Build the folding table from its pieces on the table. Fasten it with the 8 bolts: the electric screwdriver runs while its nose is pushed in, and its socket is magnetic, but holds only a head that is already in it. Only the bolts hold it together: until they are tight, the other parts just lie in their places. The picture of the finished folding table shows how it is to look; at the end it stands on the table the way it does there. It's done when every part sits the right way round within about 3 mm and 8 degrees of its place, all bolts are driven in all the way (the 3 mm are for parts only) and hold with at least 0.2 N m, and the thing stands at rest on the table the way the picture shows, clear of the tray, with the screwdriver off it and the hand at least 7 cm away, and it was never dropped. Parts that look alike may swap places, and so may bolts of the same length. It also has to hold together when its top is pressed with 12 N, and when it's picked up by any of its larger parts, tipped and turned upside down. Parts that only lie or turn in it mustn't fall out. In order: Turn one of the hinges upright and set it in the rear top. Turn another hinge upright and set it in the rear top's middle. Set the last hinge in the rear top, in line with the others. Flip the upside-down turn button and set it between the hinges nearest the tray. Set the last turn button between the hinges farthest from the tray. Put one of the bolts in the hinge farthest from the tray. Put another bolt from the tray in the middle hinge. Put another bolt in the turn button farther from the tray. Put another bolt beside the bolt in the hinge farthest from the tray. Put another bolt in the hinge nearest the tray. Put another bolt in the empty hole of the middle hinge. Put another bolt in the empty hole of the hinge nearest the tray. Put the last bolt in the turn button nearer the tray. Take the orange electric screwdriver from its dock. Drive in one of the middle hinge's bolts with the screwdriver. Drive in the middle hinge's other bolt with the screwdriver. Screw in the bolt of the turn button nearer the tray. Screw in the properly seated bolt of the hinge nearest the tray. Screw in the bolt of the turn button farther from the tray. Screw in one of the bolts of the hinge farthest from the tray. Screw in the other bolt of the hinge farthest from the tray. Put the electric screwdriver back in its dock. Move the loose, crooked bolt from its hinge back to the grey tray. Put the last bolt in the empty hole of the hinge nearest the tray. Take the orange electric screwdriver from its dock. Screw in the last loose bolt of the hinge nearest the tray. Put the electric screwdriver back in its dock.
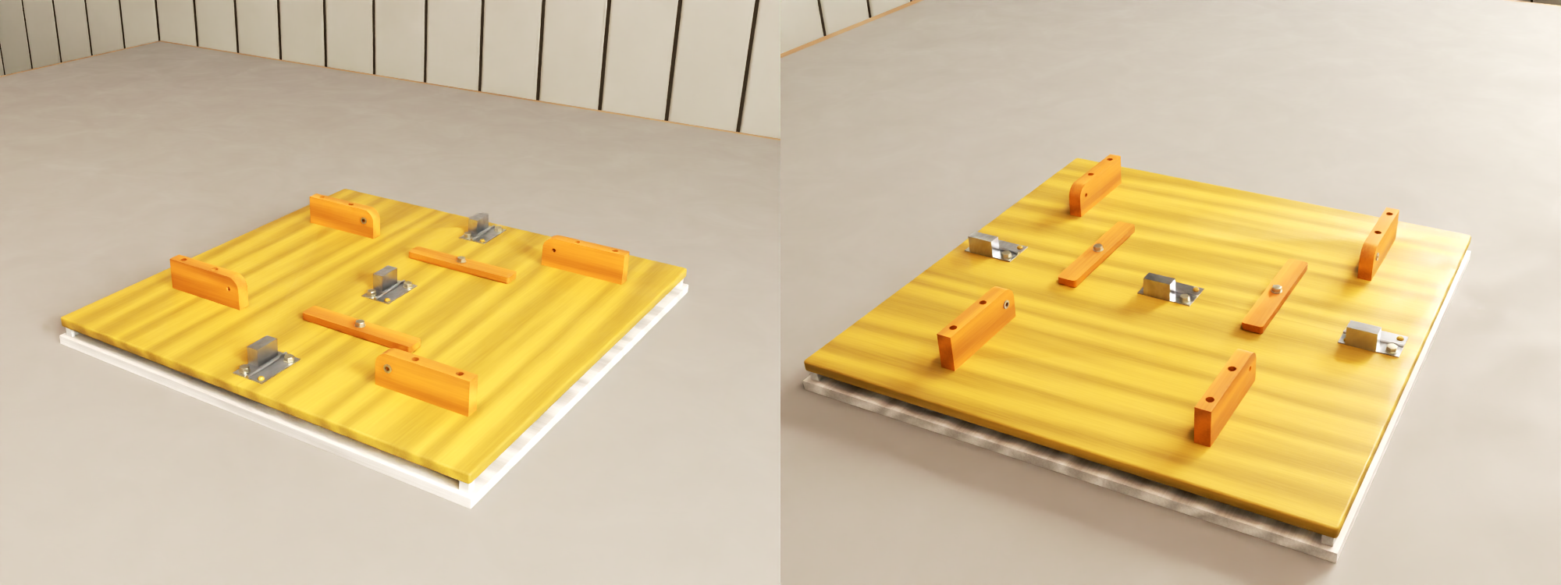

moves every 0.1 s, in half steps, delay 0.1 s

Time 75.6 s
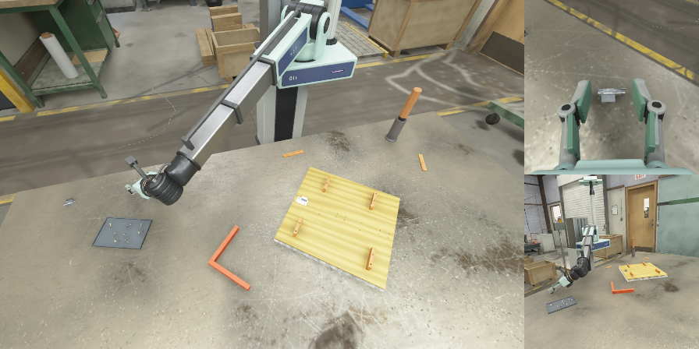C551 R391664373428549549555497583049e446628365

R500514500
R499510498
hold
R500502500500500500481
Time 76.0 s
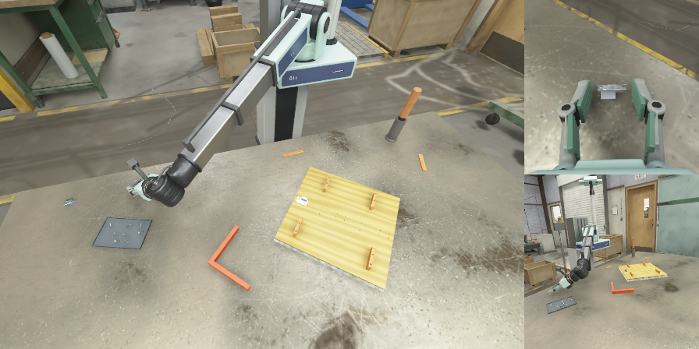C551 R391665373428549549555497584049e446630365

hold
hold
hold
hold
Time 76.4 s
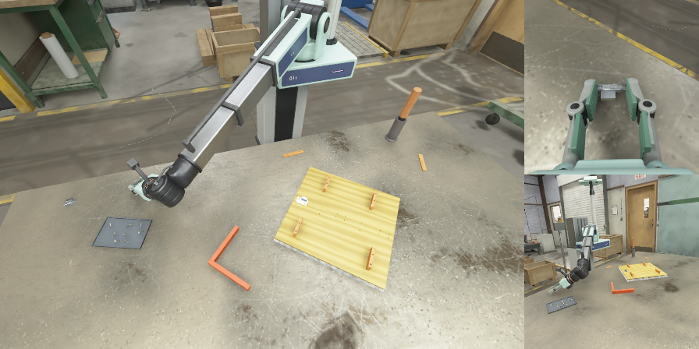C551 R391665373428549549555497584035e446630365

hold
R500500500500500500493
R500500500500500500504
hold
hold
